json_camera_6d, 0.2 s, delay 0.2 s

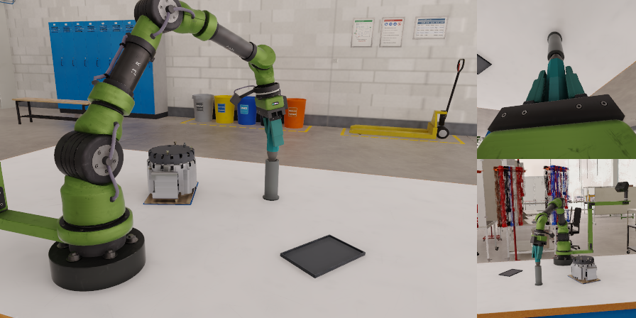R 101 -54 1010, 19 93 31, -27 -25 93, 36. Camera 383, 1 -97 -26
{"arm": {"position": [0.101, -0.054, 1.010], "rotation": [-0.944, 0.259, -0.203, -0.270, -0.255, 0.929], "gripper": 0.036}}

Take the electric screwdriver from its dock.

{"arm": {"position": [0.102, -0.119, 0.994], "rotation": [-0.944, 0.262, -0.202, -0.270, -0.256, 0.928], "gripper": 0.000}}
